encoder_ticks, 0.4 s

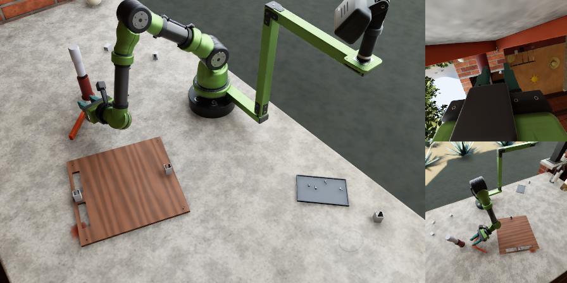R joints 9 45 10 118 -122 93 -44, 379 -205 64, 11 -95 -30, 99 11 3, 33. Camera 659 857 970, -41 -54 -74, -79 61 0
2150,2561,2166,3395,657,3112,1544,33

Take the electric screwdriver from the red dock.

2329,2359,2282,3508,852,2907,1574,62
